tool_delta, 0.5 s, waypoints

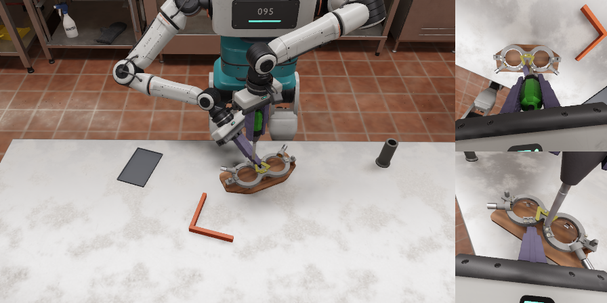R 100 959 818, 60 64 -47, -62 0 -79, 0. L 86 801 797, 0 100 0, -82 0 -57, 33. Base. Camera 984, 0 74 67, 100 0 0

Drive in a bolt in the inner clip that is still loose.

R487501506500496501500 L495503499500500500477 B500500500
